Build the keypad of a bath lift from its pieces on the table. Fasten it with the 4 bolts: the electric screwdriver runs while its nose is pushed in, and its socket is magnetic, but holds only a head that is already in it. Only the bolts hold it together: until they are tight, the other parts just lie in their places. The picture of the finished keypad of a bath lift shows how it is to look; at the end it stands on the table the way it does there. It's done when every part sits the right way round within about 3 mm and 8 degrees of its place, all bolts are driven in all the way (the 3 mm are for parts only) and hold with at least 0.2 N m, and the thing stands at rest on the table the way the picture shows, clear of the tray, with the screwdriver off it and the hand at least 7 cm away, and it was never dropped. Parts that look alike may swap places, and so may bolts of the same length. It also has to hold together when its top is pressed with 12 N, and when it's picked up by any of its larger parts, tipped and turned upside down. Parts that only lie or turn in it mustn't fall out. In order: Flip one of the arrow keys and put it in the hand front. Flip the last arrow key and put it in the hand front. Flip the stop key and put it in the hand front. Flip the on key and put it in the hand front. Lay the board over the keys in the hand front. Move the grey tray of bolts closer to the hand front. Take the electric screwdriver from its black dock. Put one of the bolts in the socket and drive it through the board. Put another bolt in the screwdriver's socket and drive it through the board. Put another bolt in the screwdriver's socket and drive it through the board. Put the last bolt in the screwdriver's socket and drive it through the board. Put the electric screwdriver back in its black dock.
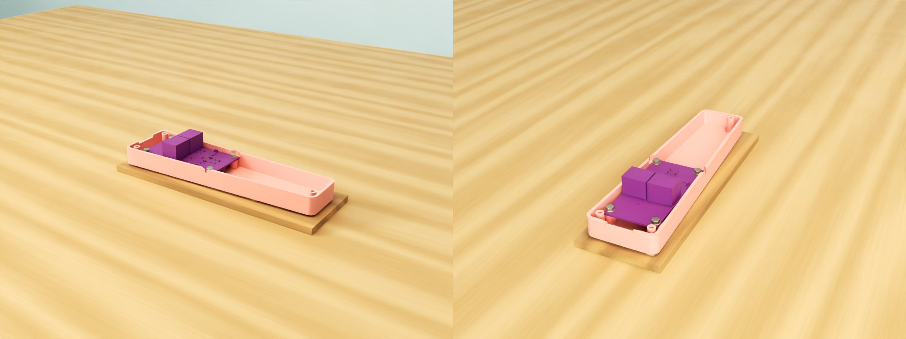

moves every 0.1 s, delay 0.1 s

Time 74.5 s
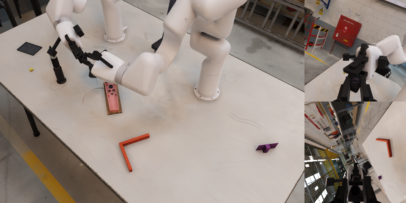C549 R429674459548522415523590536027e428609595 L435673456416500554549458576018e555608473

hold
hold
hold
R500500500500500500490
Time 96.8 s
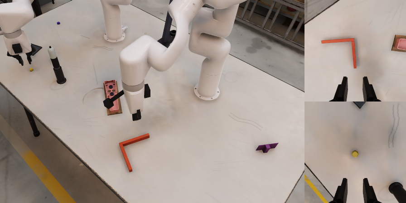C549 R344725511500600500596500529029e428618557 L482704412500600500470500596028e558607477

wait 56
R500502501500495500500
R499505503500486500500
R498508505500475500500
R498511506500467500500
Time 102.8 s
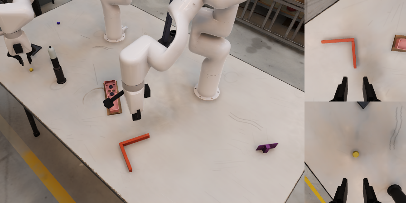C549 R344726512500600500591500542029e427618557 L482704412500600500470500596028e558607477

R498512508500463500500
R498513509500461500500
R497512509500461500500
R498512508500461500500
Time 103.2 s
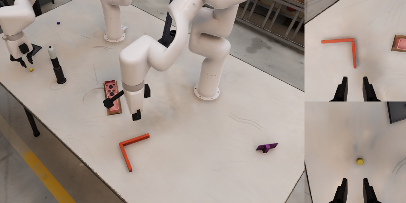C549 R343730515501600500562499579029e425618558 L482704412500600500470500596028e558607477

R498513509500461500500
R497512509499462500500
R498511508499465500500
R498510507500470501500
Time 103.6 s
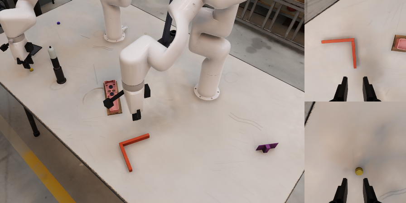C549 R342736519500600500503500600029e420619560 L482704412500600500470500596028e558607477

R500510505500476500500
R499511503500484500500
R499509503500491500500
R501506501
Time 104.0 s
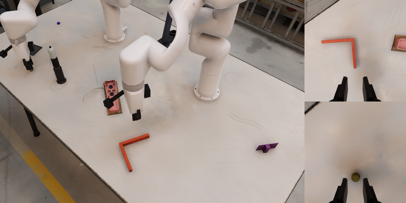C549 R341740521500600500474500596029e418619560 L482704412500600500470500596028e558607477

hold
hold
hold
hold
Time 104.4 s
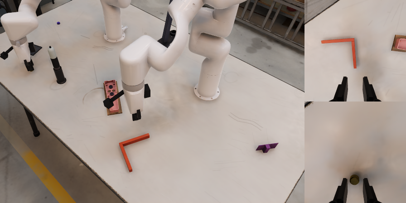C549 R341741521500600500471500596029e418620560 L482704412500600500470500596028e558607477

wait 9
R500501499
R500505499
R501508499
R501508500
R500505500
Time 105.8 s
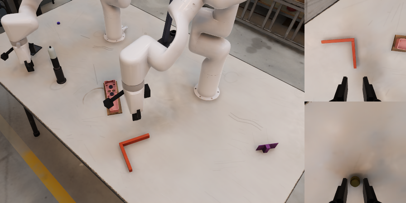C549 R341743521500600501471500596029e417621559 L482704412500600500470500596028e558607477

R500504500
hold
R501501499
hold
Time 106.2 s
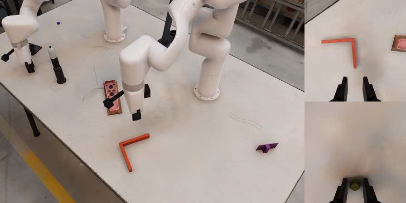C549 R341745521500600500471500596029e417621558 L482704412500600500470500596028e558607477

R500500500500500500484
hold
hold
hold
hold
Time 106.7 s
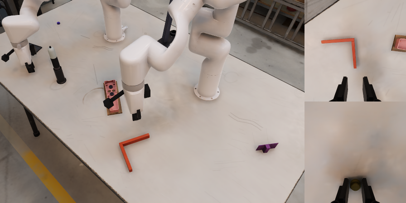C549 R341745521500600500471500596019e417621558 L482704412500600500470500596028e558607477

hold
hold
R500500500500500500490
hold
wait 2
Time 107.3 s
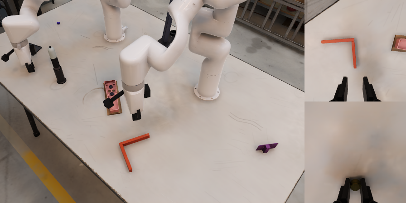C549 R341745521500600500471500596019e417621558 L482704412500600500470500596028e558607477

hold
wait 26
R501498500 L499499501501499501500
R501487499 L494495505503495505500
R502475496500498500500 L489489509505490510500
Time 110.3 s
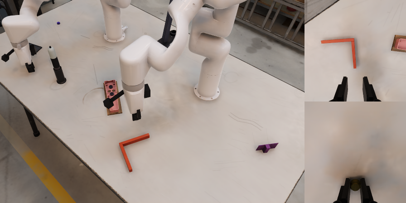C549 R342745521500600500471500596019e417621559 L481704412500600500470499595028e558607477

R505465487499494500500 L482482514509484515500
R512462479499490498500 L477478517513480519500
R517462469498487498500 L474476518515479520500e506500516
R520467466497485498500 L474478519517479520500
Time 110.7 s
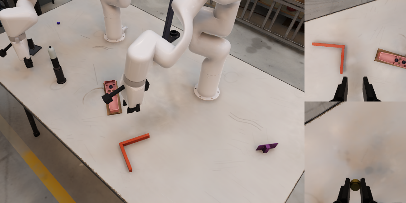C549 R344732516501600499463501593019e422617564 L474697417479597511452480586028e561607482

R524471465496483498500 L474479520520479520500
R525470465495482497500 L475480520522480519500
R526470466494482496500 L474479521523482518500
R528469467492482496500 L474480521525483518500
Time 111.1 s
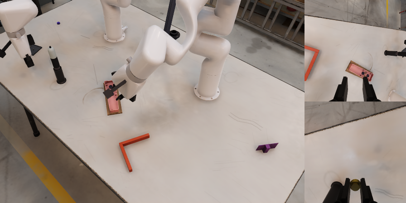C549 R353719502504600494443507582019e426614567 L464688426449583524440446559028e563607486

R529471470489482495500 L474481519526484517500
R531471470486481494500 L475483519528485517500
R532473473485482494500 L475484520528488516500
R536472474482481493500 L475486520529490515500
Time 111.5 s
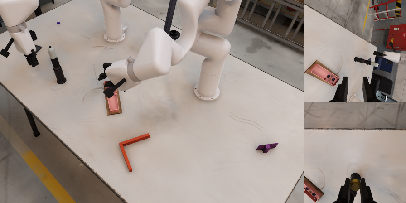C549 R366706488514597482424522561019e429612571 L453680434425556535447417520028e564607486

R539472477478482493500 L474488522525492513500
R541473480475482492500 L475491524521494511500
R544473482472483492500 L477495525515497507500
R545475484470484491500 L482497522508499504500
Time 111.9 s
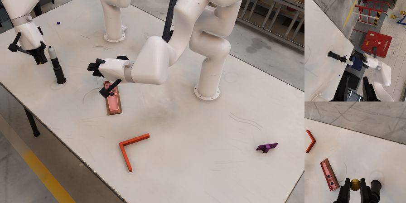C549 R382694478530587460414543529019e433609577 L442675443413527541463409482028e562607483

R543477488467486491500 L487499517503499502500
R545478490464487491500 L490500515
R544480493463490491500 L494500506
R546481495461492490500 L498500502
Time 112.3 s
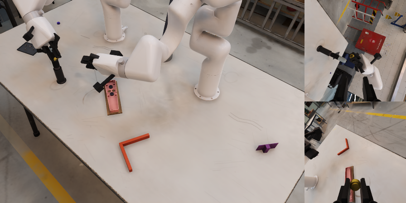C549 R401683472550557435418555486019e437608584 L436674451412521542466409474028e561607482

R547483495462495491500
R546485492466497492500
R539489486475499494500
R529494482486500496500
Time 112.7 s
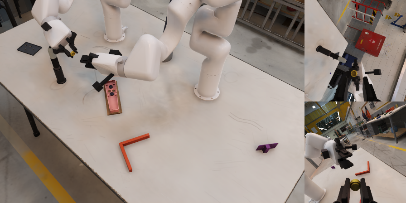C549 R420676469560513421426547451019e438607585 L436674452411521541466409474028e561607482

R520498481494500498500
R514500484
R507501491
hold
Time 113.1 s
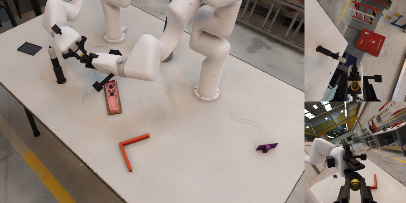C549 R430674461561500421428542445019e437608581 L436674452411521541466409474028e561607482

hold
hold
hold
hold
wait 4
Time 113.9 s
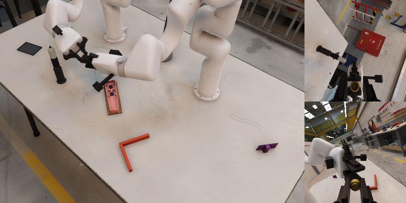C549 R430674460560500420428542445019e437608580 L436674452411521541466409474028e561607482

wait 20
L499500501
L497500503
L496501505499500499500
L496501505
L497500504499499499500
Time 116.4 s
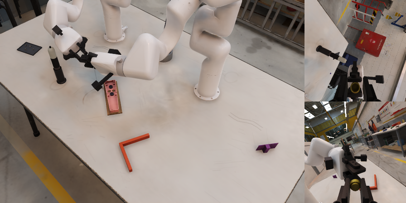C549 R430674460560500420428542445019e437608580 L435674453412522541466409475028e561607482

L498500503
L499500503
hold
hold
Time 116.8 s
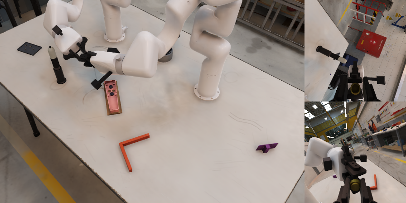C549 R430674460560500420428542445019e437608580 L434674454411523540465410475028e561607483

L500500500500500500484
hold
hold
L500500500
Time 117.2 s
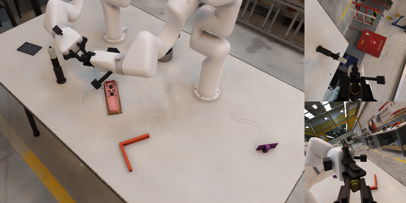C549 R430674460560500420428542445019e437608580 L434674454411523540465410475019e561607483

hold
hold
L500500500500500500490
hold
hold
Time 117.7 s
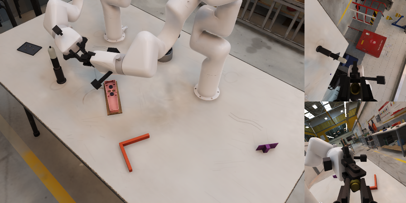C549 R430674460560500420428542445019e437608580 L434674454411523540465410475019e561607483

hold
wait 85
R500500500500500500514
R500500500500500500509
hold
